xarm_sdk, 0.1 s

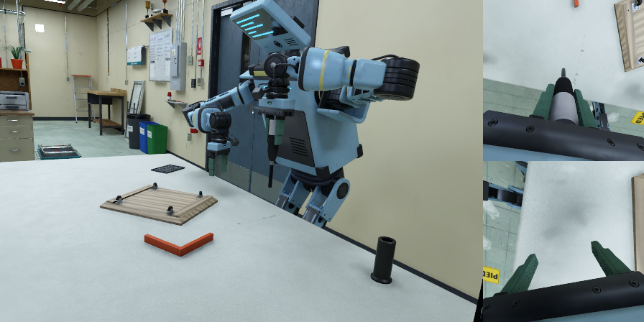R 323 -130 78, 0 0 -100, 86 51 0, 90. L 387 298 276, -1 0 -100, 0 -100 0, 31. Base. Camera 1034 1097 419, -55 -81 -20, -83 55 6
right.set_servo_cartesian([322.9, -129.6, 77.5, 179.9, -0.1, 120.8])
right.set_gripper_position(698)
left.set_servo_cartesian([387.5, 297.9, 276.2, -179.9, 0.4, 0.1])
left.set_gripper_position(242)
base.move(0.0, 0.0, 0.0)

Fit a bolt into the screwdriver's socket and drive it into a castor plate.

right.set_servo_cartesian([322.7, -129.7, 77.6, 179.8, -0.1, 120.8])
left.set_servo_cartesian([387.3, 297.6, 277.2, -179.9, 0.3, 0.1])
left.set_gripper_position(3)
base.move(6.1, -36.1, 0.0)
